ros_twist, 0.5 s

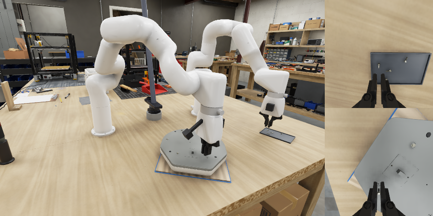R 540 -14 89, -1 1 -100, -100 0 1, 6. L 443 500 60, 0 0 -100, 96 29 0, 8. Camera 979 -419 456, -84 41 -34, 43 90 2

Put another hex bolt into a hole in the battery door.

right_twist: {linear: {x: 0.002, y: -0.003, z: -0.001}, angular: {x: -0.02, y: 0.00, z: 0.00}}
right_gripper: {position: 0.006}
left_twist: {linear: {x: 0.000, y: 0.002, z: -0.001}, angular: {x: 0.00, y: 0.00, z: 0.00}}
left_gripper: {position: 0.009}
